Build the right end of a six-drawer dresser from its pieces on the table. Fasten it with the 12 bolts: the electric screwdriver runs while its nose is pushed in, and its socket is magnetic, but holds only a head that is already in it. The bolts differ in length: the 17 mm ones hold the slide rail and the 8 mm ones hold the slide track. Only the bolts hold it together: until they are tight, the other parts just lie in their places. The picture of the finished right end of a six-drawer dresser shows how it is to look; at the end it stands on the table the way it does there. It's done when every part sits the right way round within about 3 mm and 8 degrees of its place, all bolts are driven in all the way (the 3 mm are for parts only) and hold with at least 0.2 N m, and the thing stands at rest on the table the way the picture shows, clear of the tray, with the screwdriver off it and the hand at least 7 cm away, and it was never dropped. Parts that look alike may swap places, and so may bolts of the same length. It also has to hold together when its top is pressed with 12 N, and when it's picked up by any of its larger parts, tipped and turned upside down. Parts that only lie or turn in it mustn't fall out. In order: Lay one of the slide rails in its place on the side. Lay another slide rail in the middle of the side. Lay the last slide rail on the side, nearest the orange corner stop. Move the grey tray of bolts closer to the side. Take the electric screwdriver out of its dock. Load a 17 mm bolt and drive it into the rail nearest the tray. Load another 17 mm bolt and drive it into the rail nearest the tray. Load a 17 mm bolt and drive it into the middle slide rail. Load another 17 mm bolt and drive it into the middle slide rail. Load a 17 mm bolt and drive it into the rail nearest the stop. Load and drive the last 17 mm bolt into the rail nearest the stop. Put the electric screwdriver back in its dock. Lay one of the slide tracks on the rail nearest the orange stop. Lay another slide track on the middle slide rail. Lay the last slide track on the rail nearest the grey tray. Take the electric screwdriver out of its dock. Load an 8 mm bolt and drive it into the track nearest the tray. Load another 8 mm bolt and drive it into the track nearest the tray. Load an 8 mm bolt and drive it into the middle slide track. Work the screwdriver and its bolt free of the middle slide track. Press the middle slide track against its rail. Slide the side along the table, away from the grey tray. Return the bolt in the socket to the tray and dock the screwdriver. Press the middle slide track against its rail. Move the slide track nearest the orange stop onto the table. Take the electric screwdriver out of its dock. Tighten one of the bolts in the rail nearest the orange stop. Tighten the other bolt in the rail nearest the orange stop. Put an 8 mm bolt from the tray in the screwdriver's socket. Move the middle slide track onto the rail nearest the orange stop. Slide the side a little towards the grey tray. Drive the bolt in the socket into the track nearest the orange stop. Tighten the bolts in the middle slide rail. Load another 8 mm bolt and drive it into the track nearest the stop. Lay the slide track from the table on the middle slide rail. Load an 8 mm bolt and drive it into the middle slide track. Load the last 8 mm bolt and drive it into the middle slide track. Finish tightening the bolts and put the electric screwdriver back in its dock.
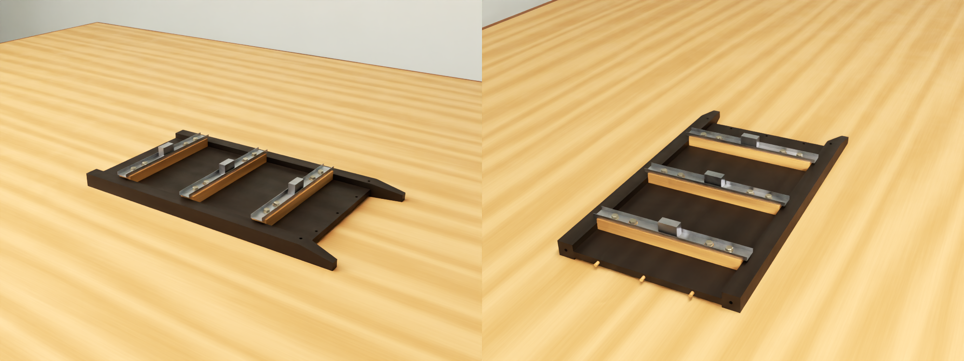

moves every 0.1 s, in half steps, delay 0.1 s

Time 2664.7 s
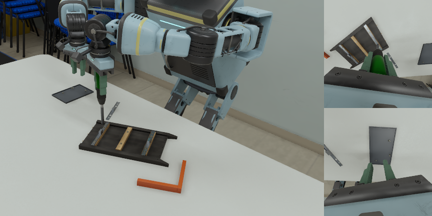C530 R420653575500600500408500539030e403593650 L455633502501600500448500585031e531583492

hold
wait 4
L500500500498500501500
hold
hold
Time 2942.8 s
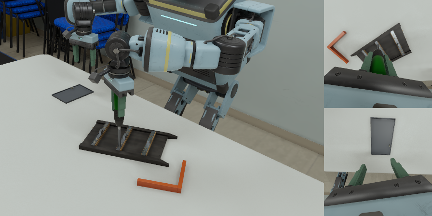C530 R426643581500600500408500540070e406605654 L472638476501600499448501585031e549585480

hold
hold
hold
hold
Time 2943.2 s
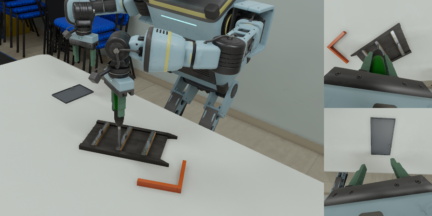C530 R426643581500600500408500540070e406605654 L472638476501600499448501585031e549585480

hold
hold
hold
hold
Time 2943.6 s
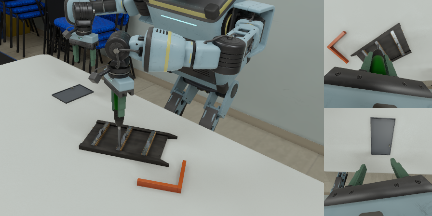C530 R426643581500600500408500540070e406605654 L472638476501600499448501585031e549585480

hold
hold
hold
hold
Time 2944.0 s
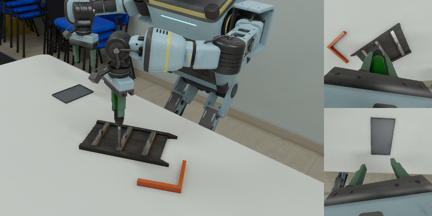C530 R426643581500600500408500540070e406605654 L472638476501600499448501585031e549585480

hold
hold
hold
hold
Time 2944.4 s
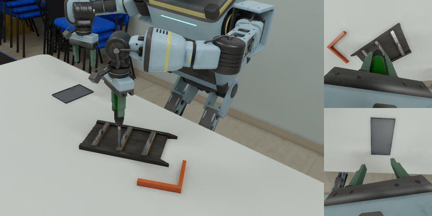C530 R426643581500600500408500540070e406605654 L472638476501600499448501585031e549585480

hold
hold
hold
hold
